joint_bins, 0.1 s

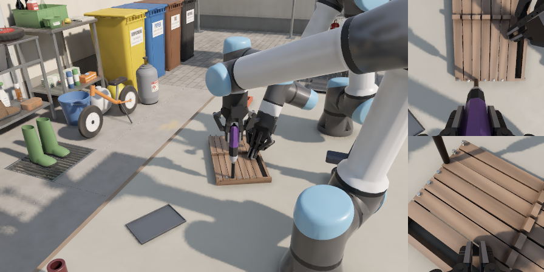R joints 35 12 142 178 80 -23, 323 -18 813, 22 38 -90, 87 -50 0, 9. L joints 26 -10 123 113 90 143, 353 129 950, 0 0 -100, -89 -45 0, 29. Camera 72 1046 1454, 34 -82 -47, -93 -38 -2

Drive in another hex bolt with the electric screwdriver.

128 128 128 128 128 128 28 128 128 128 128 128 128 55
